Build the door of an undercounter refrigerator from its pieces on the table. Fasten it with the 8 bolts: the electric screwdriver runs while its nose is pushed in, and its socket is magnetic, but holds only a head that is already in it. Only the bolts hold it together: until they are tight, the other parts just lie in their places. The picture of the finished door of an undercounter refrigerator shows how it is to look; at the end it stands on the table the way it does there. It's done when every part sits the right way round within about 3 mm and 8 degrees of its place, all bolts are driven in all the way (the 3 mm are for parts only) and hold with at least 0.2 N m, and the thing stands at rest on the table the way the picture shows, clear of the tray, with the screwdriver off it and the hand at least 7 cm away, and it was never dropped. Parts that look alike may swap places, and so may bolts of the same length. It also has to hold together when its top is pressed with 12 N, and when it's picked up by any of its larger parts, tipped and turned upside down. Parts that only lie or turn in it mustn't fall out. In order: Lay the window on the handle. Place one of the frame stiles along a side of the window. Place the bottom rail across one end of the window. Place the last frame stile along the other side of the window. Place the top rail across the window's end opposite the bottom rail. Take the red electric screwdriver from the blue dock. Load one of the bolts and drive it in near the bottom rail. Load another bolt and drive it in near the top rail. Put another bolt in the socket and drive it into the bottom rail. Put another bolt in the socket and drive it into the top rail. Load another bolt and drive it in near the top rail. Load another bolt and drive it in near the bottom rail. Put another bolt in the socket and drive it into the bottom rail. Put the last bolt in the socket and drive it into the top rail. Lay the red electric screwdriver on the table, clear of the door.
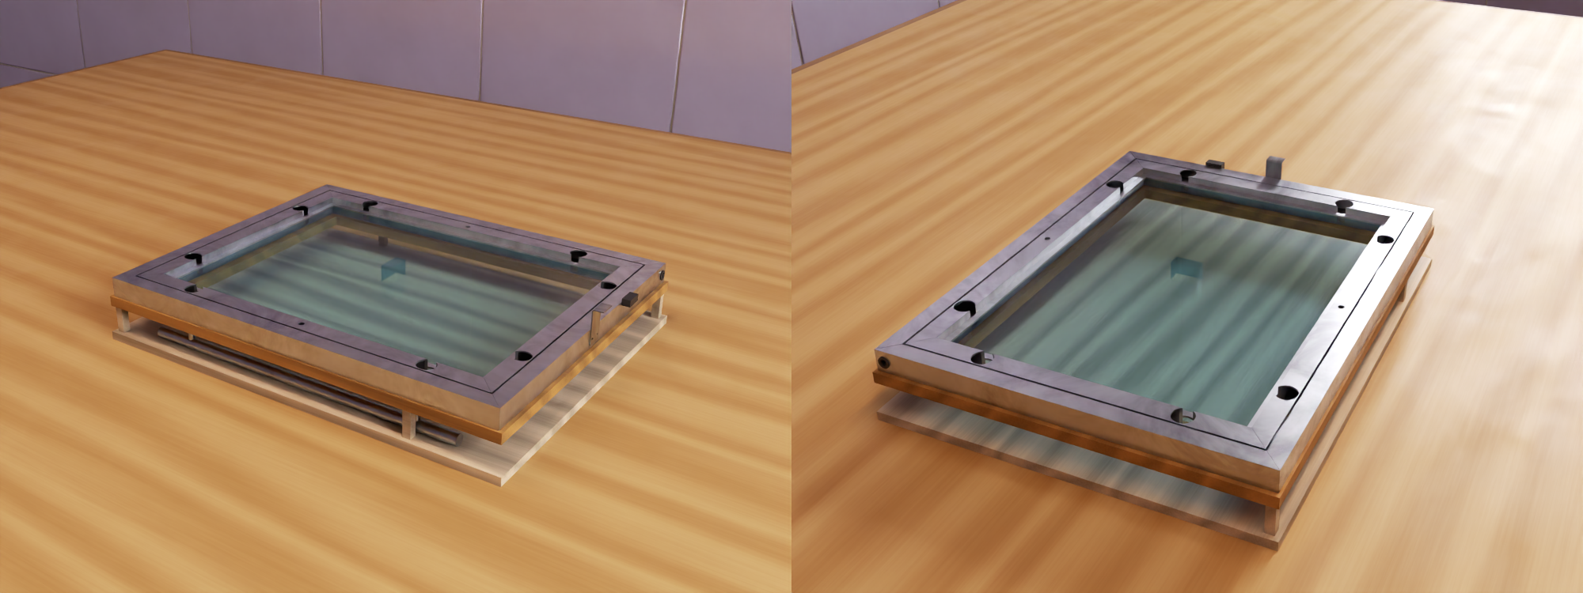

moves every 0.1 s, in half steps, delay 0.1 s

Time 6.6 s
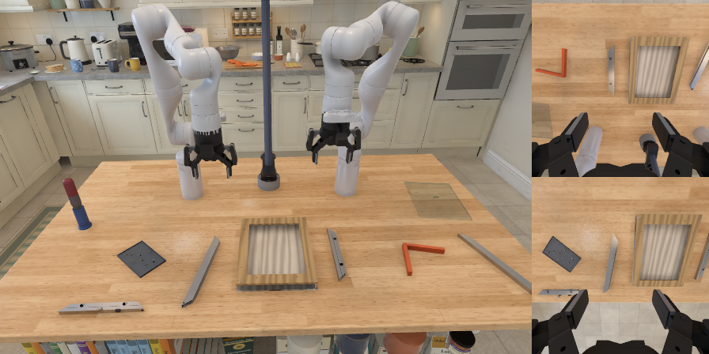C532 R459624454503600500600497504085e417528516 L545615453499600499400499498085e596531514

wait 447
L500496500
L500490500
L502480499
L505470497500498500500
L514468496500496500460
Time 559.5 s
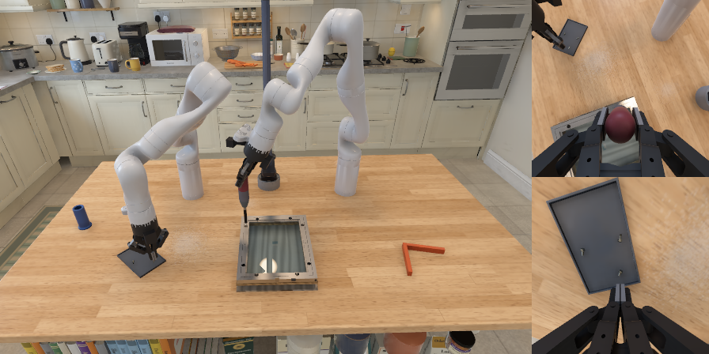C532 R406690442503600502582497558000e460563474 L478641475460590515533499594034e558533515

hold
hold
hold
hold
hold
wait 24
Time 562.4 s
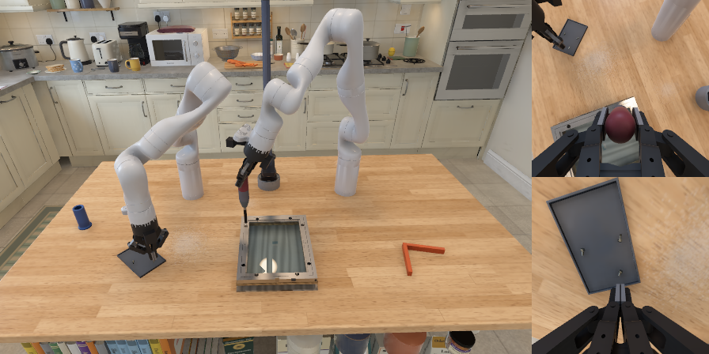C532 R406690442503600502582497558000e460563474 L478641475460590515533499594034e558533515

hold
hold
hold
hold
hold
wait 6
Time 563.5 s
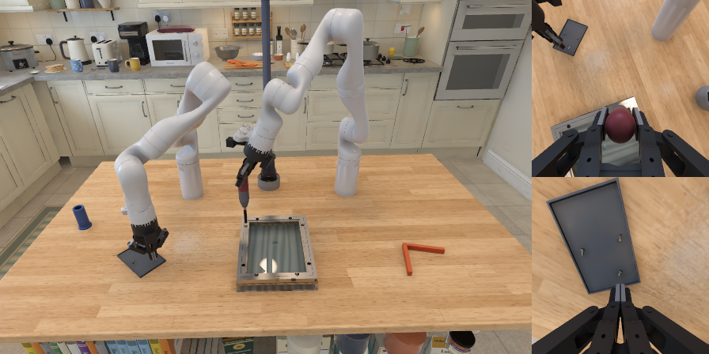C532 R406690442503600502582497558000e460563474 L478641475460590515533499594034e558533515

hold
hold
hold
hold
hold
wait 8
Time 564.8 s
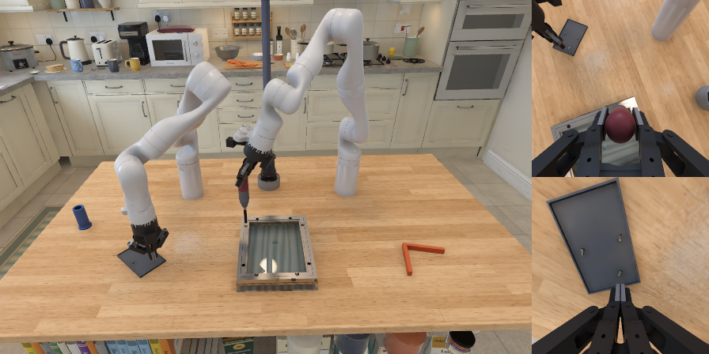C532 R406690442503600502582497558000e460563474 L478641475460590515533499594034e558533515

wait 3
R500506500500504500500 L500502500
R498512499500508500500 L500504500
R498518499500512500500 L500510500
R498520499499512502500 L500512500
R498520501499508502500 L500514500
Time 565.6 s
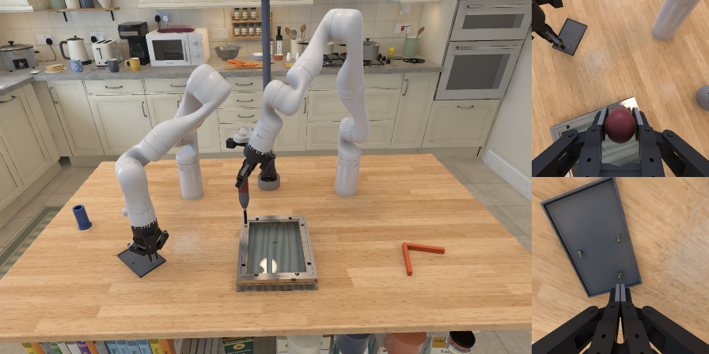C532 R406693441503600501585497552000e461566472 L478643475460590515533499594034e557533514

R499514504 L500510500
R496508507 L500508500
R495504509 L500506500
R493500510 L500504500
R492498512 L500502500
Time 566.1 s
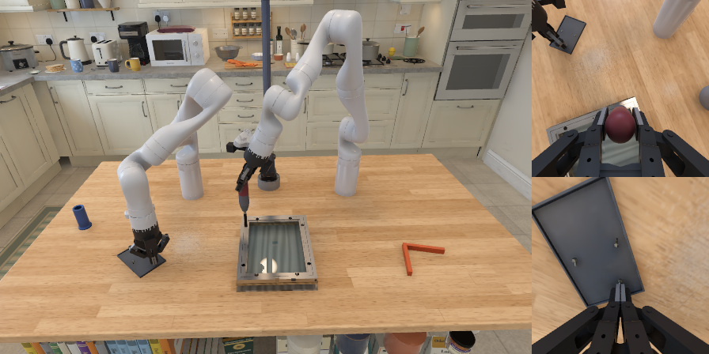C532 R405696443502600501586498550000e460567471 L478646475459590515533499594034e556534513

R495500511
R495500509
R498498506
R499496502
R501490498
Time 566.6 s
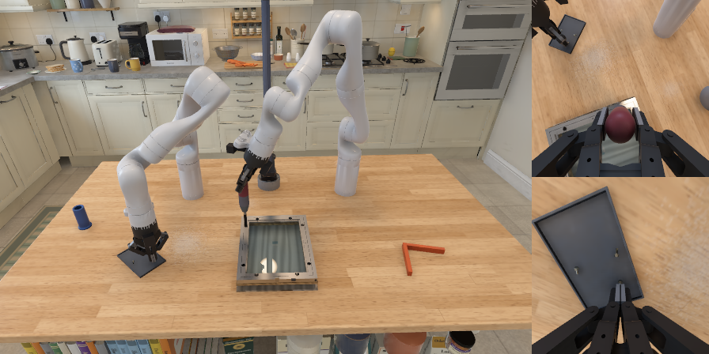C532 R404695445502600501586498550000e459565472 L478646476460590515533499594034e556534513

R501486496500502500514
R501484496500502500509
R501486498500502500500
R498486499500504500500
R496486499500504500500
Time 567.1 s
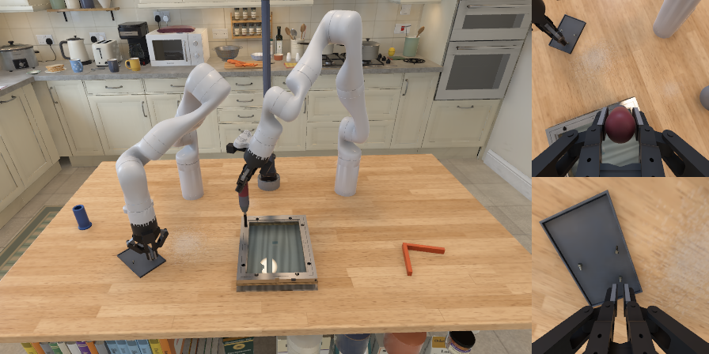C532 R404692445502600501587498549007e460564474 L478646475460590515533499594034e556534513

R498490499500504500500
R500494500
hold
hold
hold
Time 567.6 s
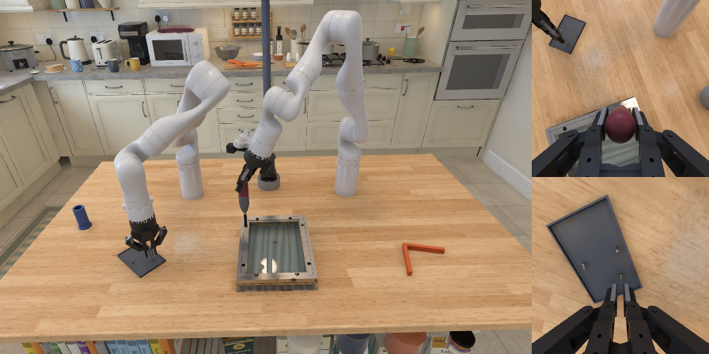C532 R403690445502600501588498547008e460563474 L478646476460590515533499594034e556534513

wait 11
L501500498
L501506498
L500512500
L502514501
L502514501
L502518501
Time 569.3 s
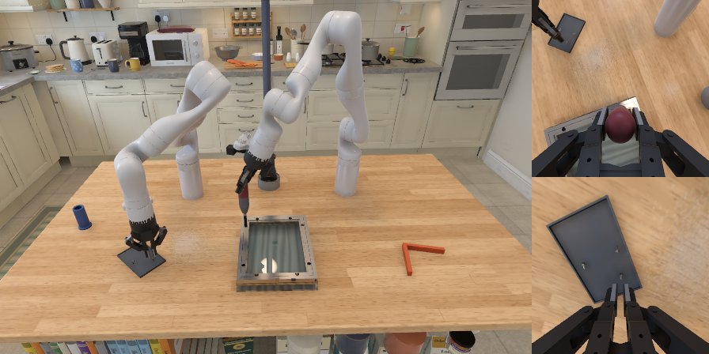C532 R403690445502600501588498547008e460563474 L478648475459590515533499594034e556534512

L500516500
L502516501
L502516501
hold
L500518500
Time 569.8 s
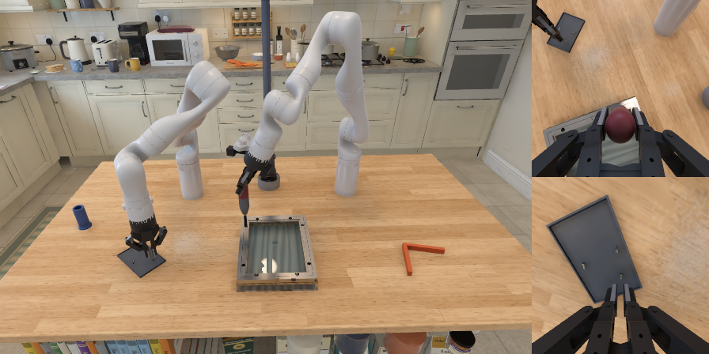C532 R403690445502600501588498547008e460563474 L478649475460590516533499594034e555534512

hold
hold
L502518501
hold
L504518501
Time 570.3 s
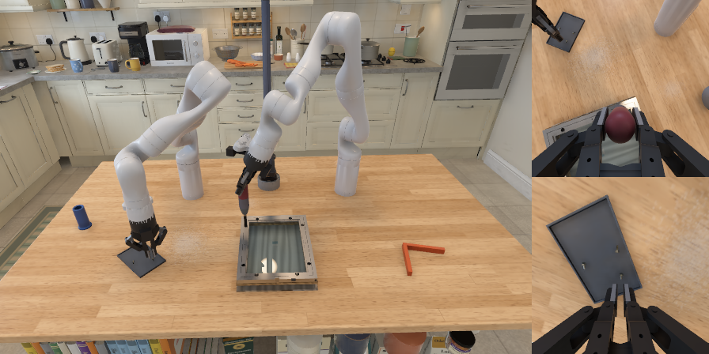C532 R403690445502600501588498547008e460563474 L478649475460590516533498594034e555535512

hold
hold
hold
hold
hold
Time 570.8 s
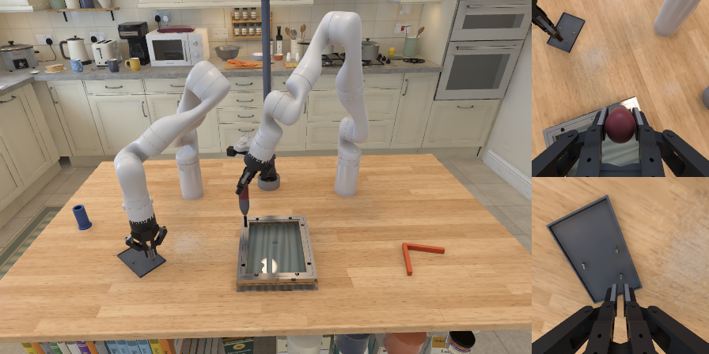C532 R403690445502600501588498547008e460563474 L478649475459590516533499594034e555535512

L502518501
hold
hold
L502518501
hold
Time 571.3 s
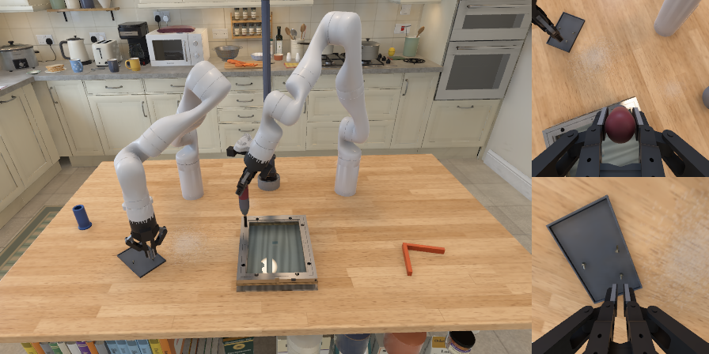C532 R403690445502600501588498547008e460563474 L478649475459590516533498594034e555535512

hold
L502518501
hold
L502518501
hold
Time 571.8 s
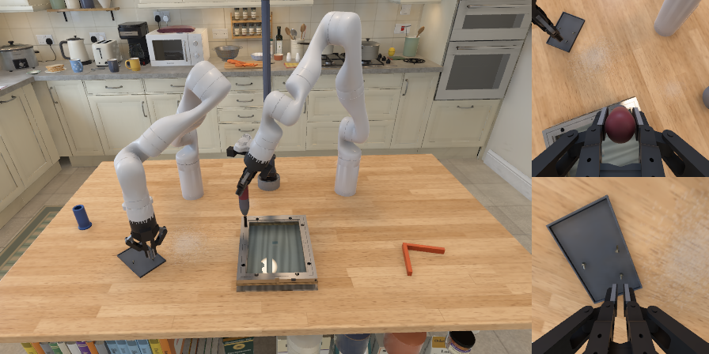C532 R403690445502600501588498547008e460563474 L478649475459590516533498594034e555535512

L502520501
hold
L502518501
hold
hold
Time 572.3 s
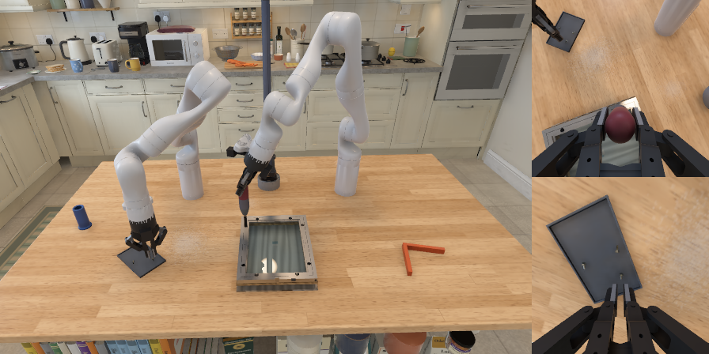C532 R403690445502600501588498547008e460563474 L478649475459590516533498594034e555535511

hold
L502518501
hold
hold
hold
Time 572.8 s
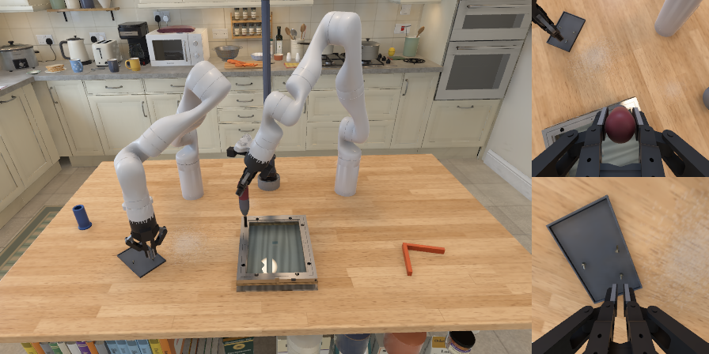C532 R403690445502600501588498547008e460563474 L478649475459590516533498594034e555535511

hold
hold
hold
hold
hold
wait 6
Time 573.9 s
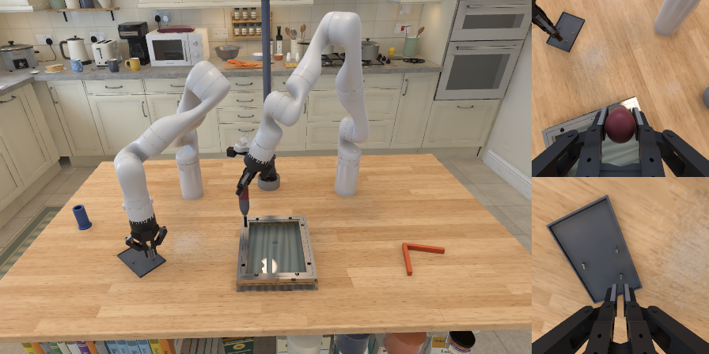C532 R403690445502600501588498547008e460563474 L478649475459590516533498594034e555535511

hold
hold
hold
hold
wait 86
R500504500501498498500
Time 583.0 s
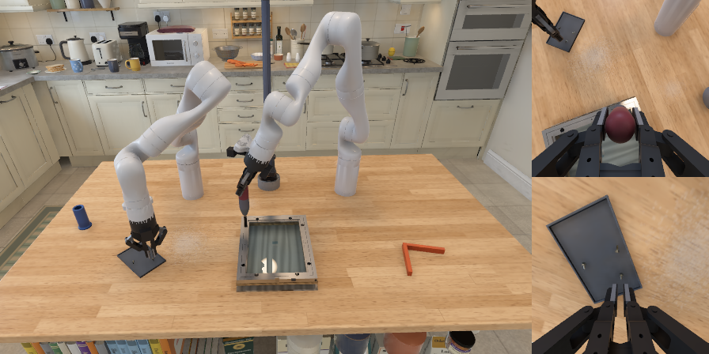C532 R403690445502600501588498547008e460563474 L478649475459590516533499594034e555535511

R499510502501494498500
R501518502500490500500
R504522501500490500500e502514488
R502520499500492500500
R500516500500494500500
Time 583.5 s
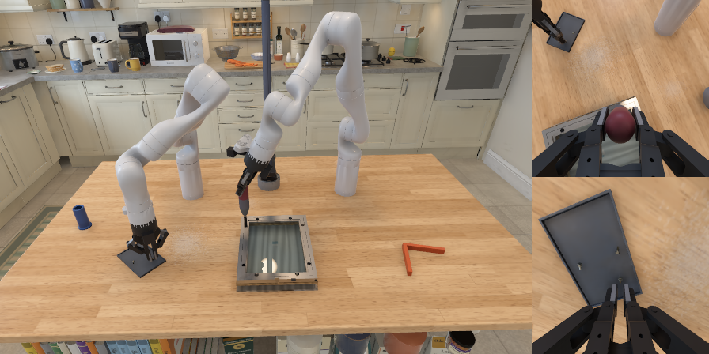C532 R404694445502600501585497553008e459565472 L478649475459590516533499594034e555535511

R502514501
R502510501
R500506500
R498504499
R500504500
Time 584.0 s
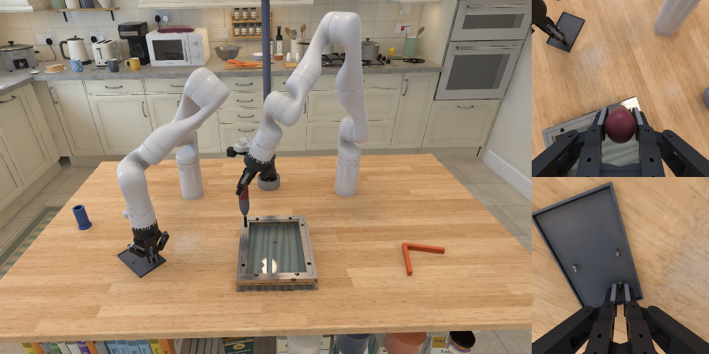C532 R404697445502600501584497554008e459566471 L478649475459590516533499594034e555535511

R501502498
hold
R501502498500500500495
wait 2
R500502500500500500494
hold
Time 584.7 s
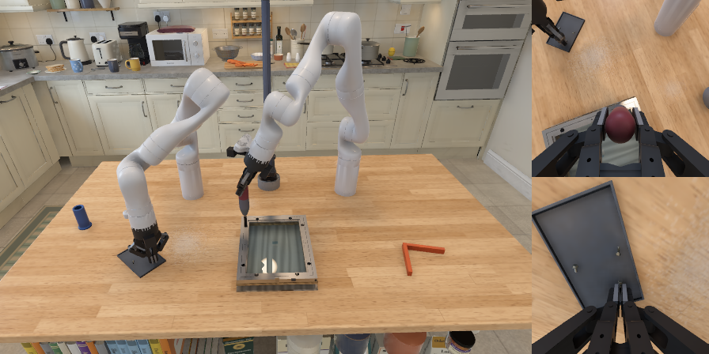C532 R404697445502600501584497554002e459567470 L478649475459590516533499594034e555535511

hold
hold
hold
hold
hold
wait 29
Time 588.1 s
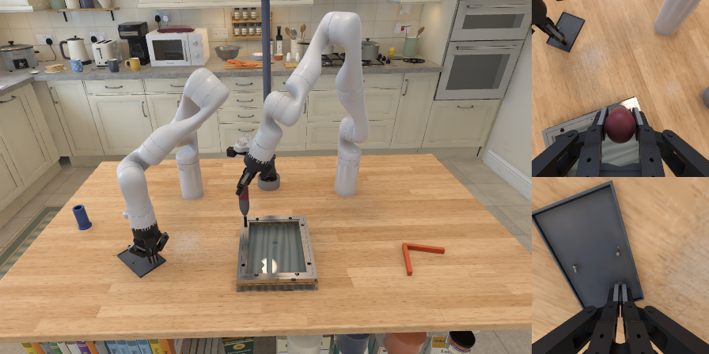C532 R404697445502600501584497554002e459567470 L478649475459590516533499594034e555535511

hold
hold
hold
hold
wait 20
R499496502 L502512501
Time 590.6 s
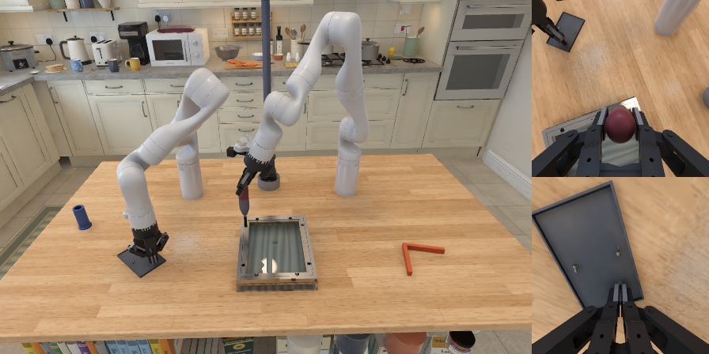C532 R404697445502600501584497554002e459567470 L478649475459590516533499594034e555535511

R499486502 L502502501
R500472500501496498500 L502486501
R502462499501492498500 L500468500
R506460500501484496500 L490450497500502500500
R511462503502474492500 L476434491500506500500
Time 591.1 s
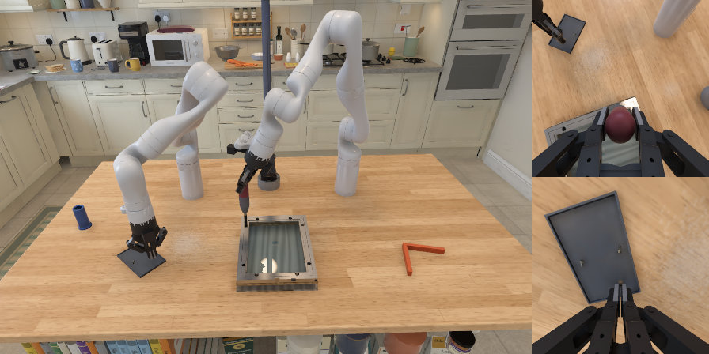C532 R405689445504600502580496559002e458561475 L477644475459590516533499594034e557534514

R515472507505460489500 L460440486500510500500
R517482505507448485500 L448448480500512500500
R520490508505442483500 L434456476500516500500
R520494510503440482500 L426464474499520502500
R522496511501438482500e446480500 L428474476499520502500
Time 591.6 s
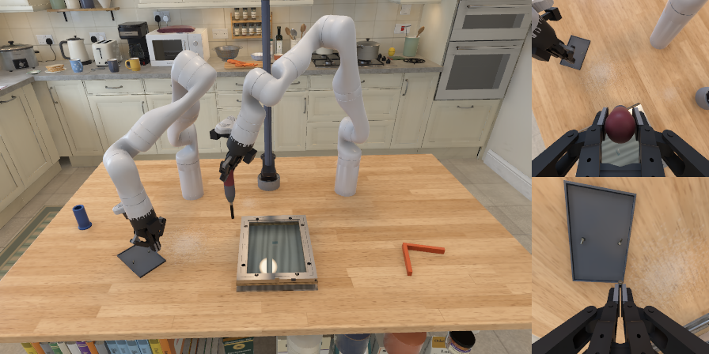C532 R409685446514598510544485588002e448555476 L463631470462590520545499589034e548539507

R520496508501438482500 L434484478499520502500
R520496508498440479500e429478501 L449498482499516502500
R520496508499440477500 L465510485499512502500
R519496508497440476500e423484500 L479520494
R522496509495440475500e411484504 L490520497
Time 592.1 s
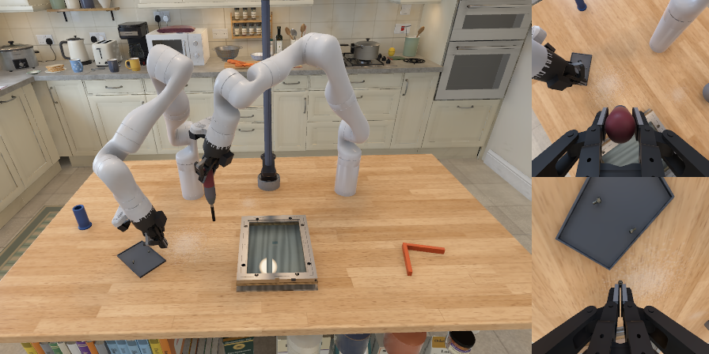C532 R415684448525595520487483598002e431551476 L451632466465590525556499583034e538548499

R520496508492442472500e402486508 L498516499500500500500
R523496507490442472500e403494504 L502512499
R520496508488442471500e401502503
R522494509488442469500e401508503 L500500500
R520496510486444469500e404516500
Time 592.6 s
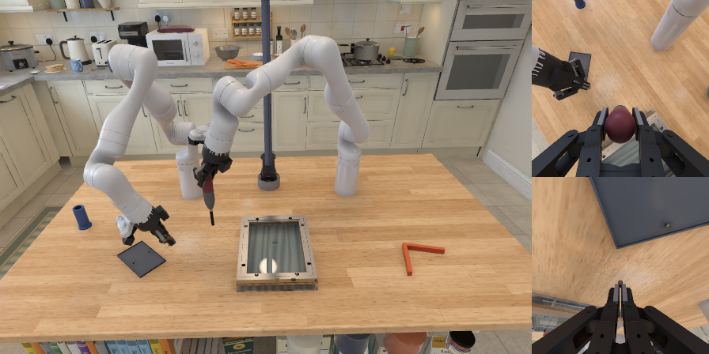C532 R420683450535589528436501576002e406550477 L451635466465590525556499583034e537549498

R522498509485446468500 L500498500
R520498508485448468500
R520498508485450468500
R518500510483452468500
R522500509481452465500
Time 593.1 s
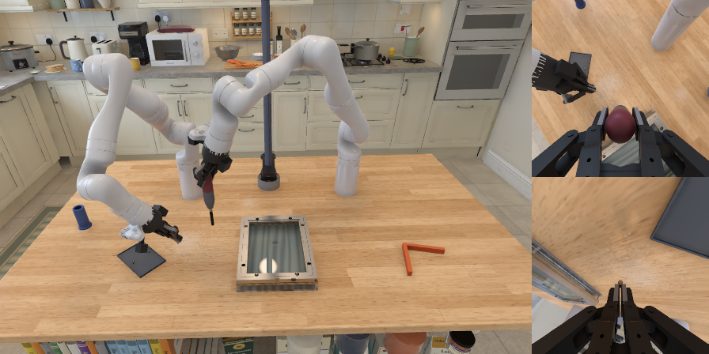C532 R426682452545583534413533536002e391555475 L451635466465590525556499583034e537549498

R520500508479452465500
R520500508479454465500
R520500508477456464500
R520500508476456463500
R520500510476456461500
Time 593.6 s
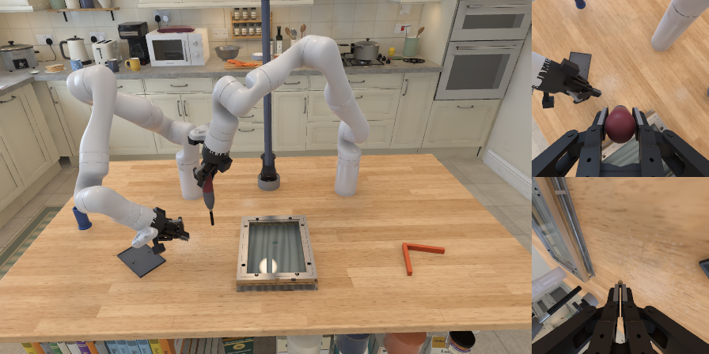C532 R432682455554574540423563489002e379563473 L451635466465590525556499583034e537549498

R522500509475456459500
R520500508471458458500
R520500508469460457500
R520502508469460457500
R522502509470462455500e446564492
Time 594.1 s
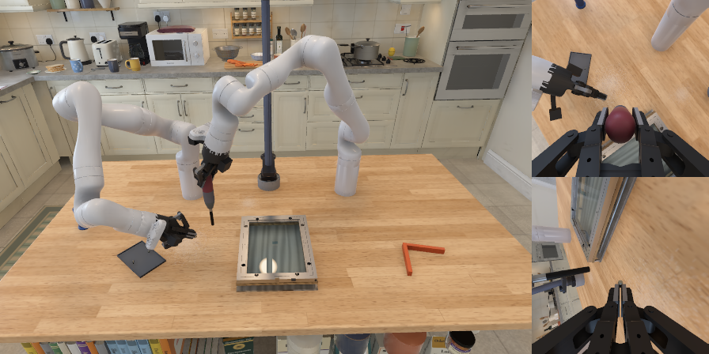C532 R437682457564562545463576447002e367576470 L451635466465590525556499583034e537549498

R522502509468464455500
R520502508466466454500
R522500509466468454500
R520502508466470454500
R522502509464470454500
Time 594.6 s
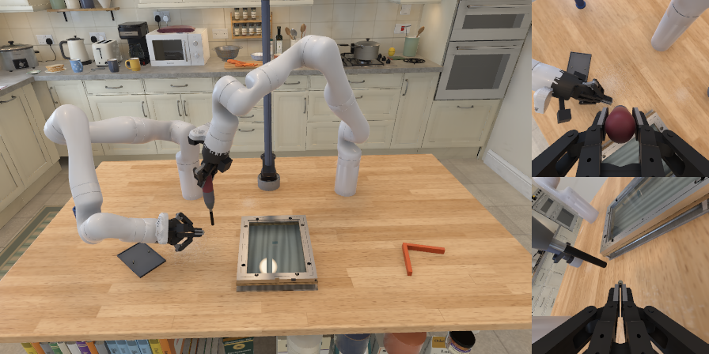C532 R443682460573548549513560421002e354593469 L451635466465590525556499583034e537549498

R520502508463472451500
R520504508463476451500
R520504508464478454500
R520504508465480456500
R515506507470482462500
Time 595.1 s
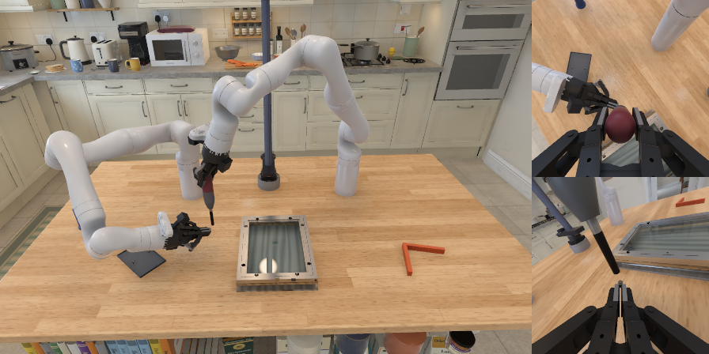C532 R448683462579533552549517415002e346614470 L451635466465590525556499583034e537549498

R511506505478486470500
R510504503485492481500
R506506502491496489500
hold
hold
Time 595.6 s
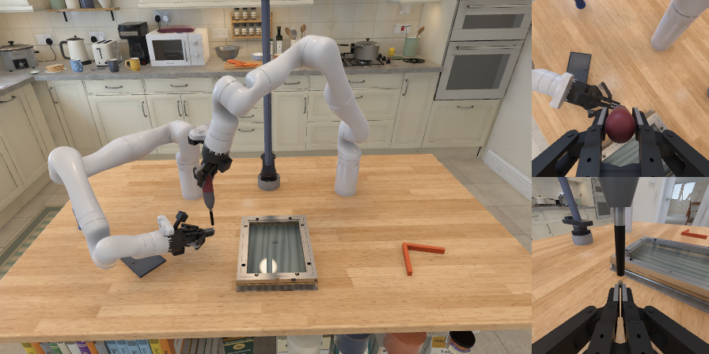C532 R449684463580526554557497418002e345623470 L451635466465590525556499583034e537549498

hold
hold
hold
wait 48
R500498500510500501500
R501494502524502503500
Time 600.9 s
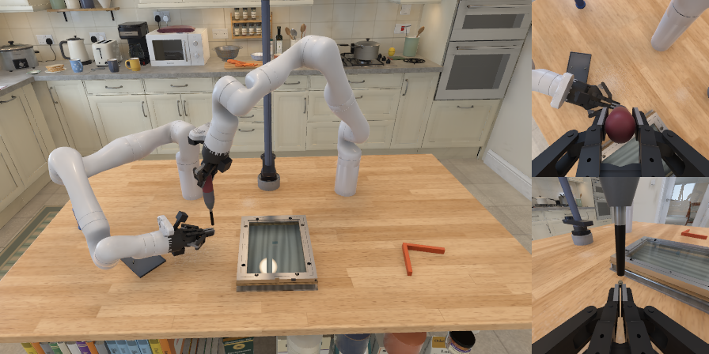C532 R449684463580525554556499417002e345624469 L451635466465590525556499583034e537549498

R501490502536502505500
R502488501540502506500
R500488500528500504500
R501492502512500502500
R502494501504500501500
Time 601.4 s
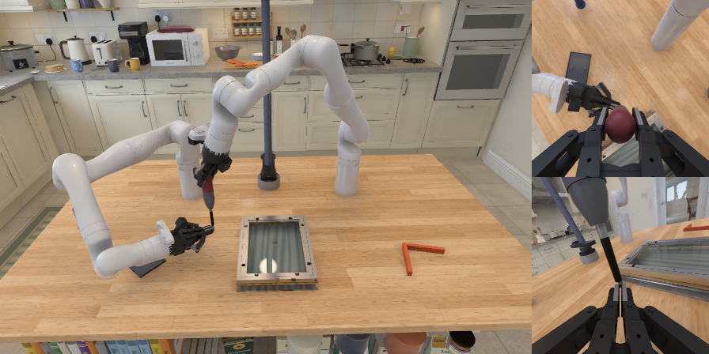C532 R450681463580514558555522419002e348627466 L451635466465590525556499583034e537549498

R500496500
R499496502
R497496503499500498500
R497498503493504494500 L500500500500494500500
R499500504488510492500 L500500500500486500500
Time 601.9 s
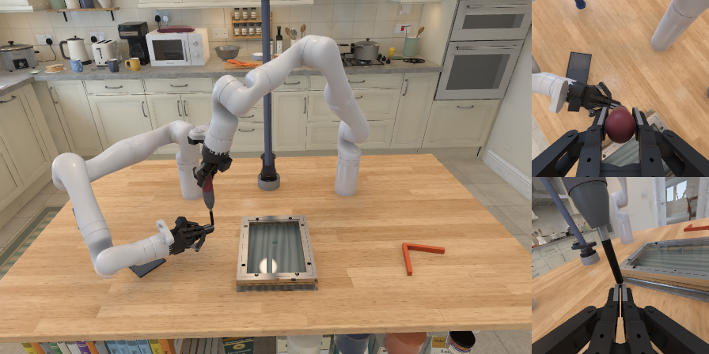C532 R449681464581514557554521419002e347627467 L451634466464590525555499584034e537548499

R499500502486516492500 L501500498500476500500
R499500502488522492500 L499498498498466499500
R499498502493526496500 L499496498497462497500
R499500504497528497500 L498496499497460497500
R499500502498528499500 L501498498498460499500
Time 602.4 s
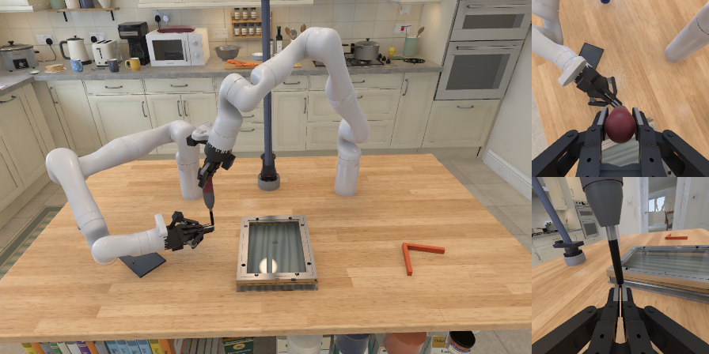C532 R449681464591513539538511408002e335627480 L451635465459590513528499596034e540543506

R499500502498526499500 L501498496498460499500
R499498502498526499500 L499496498499462498500
R499500502498526499500 L498496499496464499500
R499500502498522499500 L501498498498466499500
R499500502496516499500 L500496500498474499500
